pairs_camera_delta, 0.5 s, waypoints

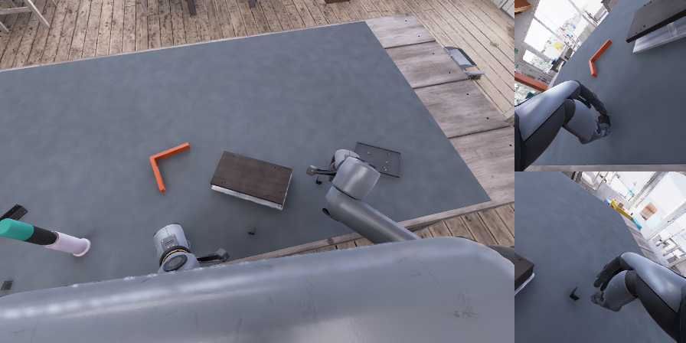R 227 8 712, 0 46 89, 37 -83 42, 10, tips 17 34 124, 25 60 124, 6 60 124, -13 40 67. L -210 198 645, -17 47 86, 52 79 -33, 8, tips 17 -29 123, 25 -61 125, 6 -45 65, -13 -42 58. Base. Camera 693, 0 -46 -89

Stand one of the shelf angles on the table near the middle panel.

R: position x=+0 y=+0 z=+0 grip=-1 thumb thumb_x=+0 thumb_y=+0 thumb_z=-1 index index_x=+0 index_y=+0 index_z=+0 middle middle_x=+0 middle_y=+0 middle_z=+1 ring ring_x=+0 ring_y=+0 ring_z=+0 | L: position x=+3 y=+0 z=+2 rotation rx=-5.3 ry=-12.4 rz=+14.6 grip=-8 thumb thumb_x=+1 thumb_y=-6 thumb_z=-2 index index_x=+0 index_y=+7 index_z=-2 middle middle_x=+0 middle_y=+0 middle_z=+0 ring ring_x=+0 ring_y=+0 ring_z=+0 | base forward=+0 left=+0 turn_left=+0.0
